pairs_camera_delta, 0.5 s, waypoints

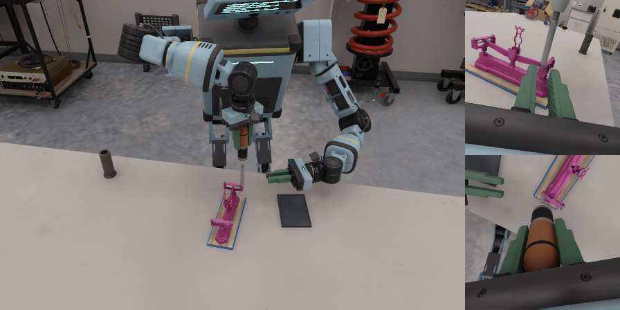R 30 -36 1063, 1 80 60, -84 33 -43, 30. L 124 73 1155, -98 11 -14, -18 -59 78, 14. Base. Camera 861, 0 -80 -60

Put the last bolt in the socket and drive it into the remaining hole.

R: position x=+0 y=-1 z=+1 rotation rx=-0.2 ry=+0.0 rz=+0.0 grip=-30 | L: position x=+0 y=+0 z=+0 rotation rx=-0.1 ry=-0.1 rz=+0.1 | base forward=+0 left=+0 turn_left=+0.0
